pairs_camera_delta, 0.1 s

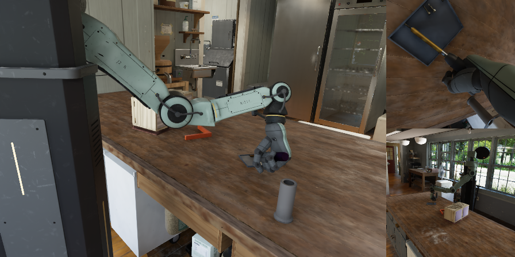R 207 139 833, -66 72 -21, 71 69 17, 0, tips 44 76 123, 27 50 77, 7 48 77, -13 45 71. Base. Camera 425, 2 -95 -32

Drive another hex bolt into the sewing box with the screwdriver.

position x=+0 y=+0 z=+1 rotation rx=+0.2 ry=+0.1 rz=-0.3 thumb thumb_x=-1 thumb_y=+2 thumb_z=-1 index index_x=+0 index_y=+7 index_z=-6 middle middle_x=+0 middle_y=+3 middle_z=-2 ring ring_x=+0 ring_y=+2 ring_z=-1
